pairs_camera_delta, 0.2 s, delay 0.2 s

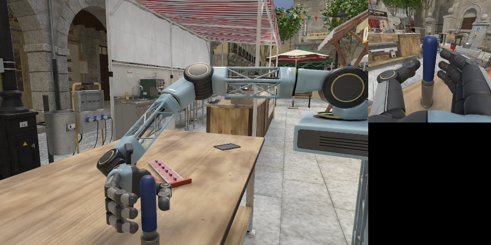R -77 174 507, 47 15 -87, -88 8 -47, 45, tips 0 -35 175, 30 33 178, 0 32 178, -30 33 179. Base. Camera 1177, 0 -99 -16

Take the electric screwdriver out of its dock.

grip=-11 thumb thumb_x=+0 thumb_y=+7 thumb_z=+0 index index_x=+0 index_y=-7 index_z=+0 middle middle_x=+0 middle_y=-8 middle_z=+0 ring ring_x=+0 ring_y=-9 ring_z=-1 | base forward=+0 left=+0 turn_left=+0.0
